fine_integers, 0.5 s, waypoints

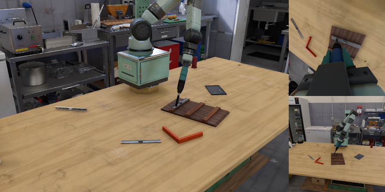R 332 -18 166, 9 -37 -92, -58 74 -35, 36. Camera 1220 -1065 647, -69 60 -40, 66 75 0
33183,-1839,16567,9512,-28958,6050,3582

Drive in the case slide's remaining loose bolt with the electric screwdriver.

33332,-1828,16880,9544,-28985,6100,0
